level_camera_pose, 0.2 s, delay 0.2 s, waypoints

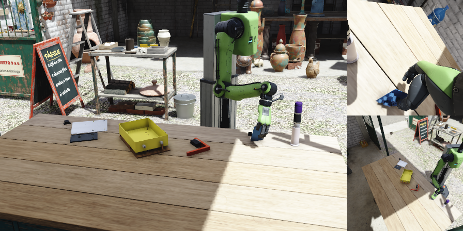R 421 751 1659, -19 92 34, -10 33 -94, 51, tips 13 13 124, 23 79 126, 6 79 126, -10 40 66. Base. Camera 1590, -1 37 93, 100 3 0
R605688665481592534490533406051t500500500i500500500m500500500r500500500 B500500500

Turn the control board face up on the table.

R605694661481592534490533406050t502501500
